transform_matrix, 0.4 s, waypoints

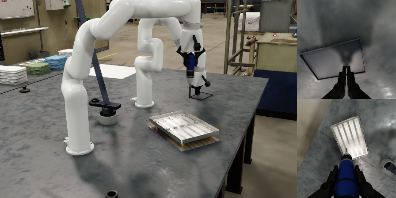R 452 50 1127, 0 -1 -100, -82 -57 0, 38. L 321 610 802, -5 8 -100, -51 -86 -4, 2. Camera 911 -1338 1432, -42 85 -32, 90 44 -1
right matrix: 0.569 -0.822 0.003 0.452 -0.822 -0.569 -0.007 0.050 0.008 0.002 -1.000 1.127; gripper: 0.038
left matrix: 0.858 -0.510 -0.055 0.321 -0.506 -0.859 0.076 0.610 -0.086 -0.037 -0.996 0.802; gripper: 0.002

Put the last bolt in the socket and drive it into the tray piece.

right matrix: 0.569 -0.822 0.004 0.452 -0.822 -0.569 -0.006 0.050 0.007 0.001 -1.000 1.129; gripper: 0.001
left matrix: 0.621 -0.777 0.104 0.360 -0.772 -0.629 -0.091 0.476 0.136 -0.024 -0.990 0.843; gripper: 0.000
